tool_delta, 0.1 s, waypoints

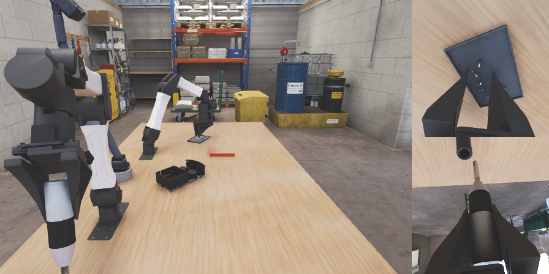R -225 231 346, 17 79 -59, 96 -1 27, 36. L -55 457 1528, 2 100 2, -51 0 86, 34. Camera 498, 0 30 96, 100 1 0

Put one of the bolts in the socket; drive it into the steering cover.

R498558496490497482490 L498499500500500498496
